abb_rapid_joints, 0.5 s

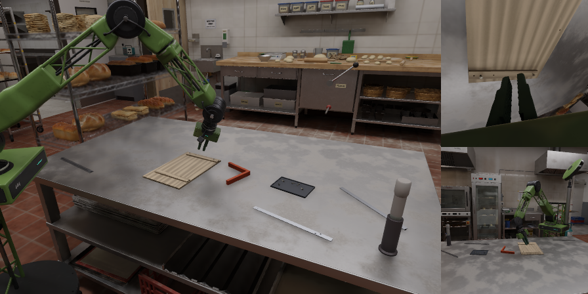R joints -4 51 93 32 52 -95, 873 165 72, -23 40 -88, -93 17 32, 12. Torso joints 621. Base. Camera 747 -1105 601, 16 91 -38, 98 -18 -3
MoveAbsJ [-4.5,51.5,93.4,32.1,52.4,-95.3], vmax, fine, tool0;
g_MoveTo 12.2;
Set_torso [621.5];
Set_base [0.0,0.0,0.0];

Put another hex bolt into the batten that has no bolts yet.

MoveAbsJ [1.2,54.6,87.6,39.4,56.6,-66.2], vmax, fine, tool0;
g_MoveTo 15.0;
